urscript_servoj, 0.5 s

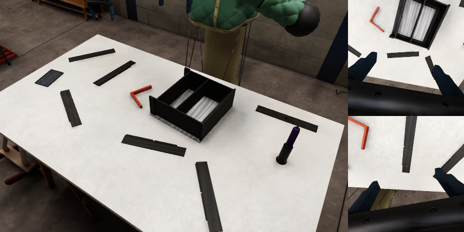R joints 68 82 -60 127 -83 93 33, 563 -437 1111, 0 11 -99, 20 -97 -11, 110. L joints 96 35 -66 106 103 -115 75, 692 100 1340, 0 0 -100, 0 100 0, 110. Torso joints 723. Base. Camera 1524 628 1758, -59 -38 -71, -54 84 0
servoj([1.1900, 1.4399, -1.0536, 2.2190, -1.4514, 1.6279, 0.5745]) # right
rq_move(0) # right
servoj([1.6736, 0.6161, -1.1467, 1.8508, 1.7960, -2.0050, 1.3018]) # left
rq_move(0) # left
set_torso([0.723])
set_base([0.000, 0.000, 0.0000])

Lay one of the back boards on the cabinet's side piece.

servoj([1.4002, 1.3962, -1.2800, 2.2317, -1.4755, 1.6213, 0.8568]) # right
servoj([1.6783, 0.6141, -1.1446, 1.8470, 1.8003, -2.0089, 1.3023]) # left
set_torso([0.719])
set_base([0.000, 0.000, -0.0001])
